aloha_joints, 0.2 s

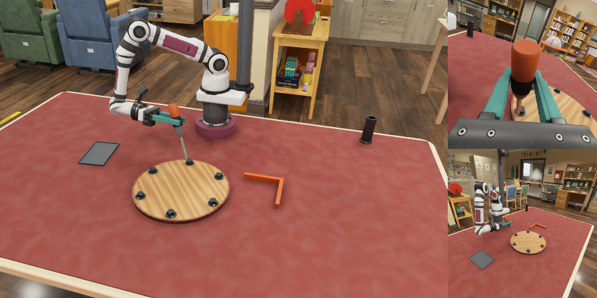R joints 54 57 108 -1 122 -45, 238 -57 152, 8 100 -5, 97 -7 23, 34. Camera 1225 368 724, -81 -22 -54, -27 96 1
[0.944, 1.002, 1.880, -0.010, 2.127, -0.793, 0.43]

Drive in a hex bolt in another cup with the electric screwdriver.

[0.943, 0.969, 1.892, -0.009, 2.142, -0.773, 0.31]
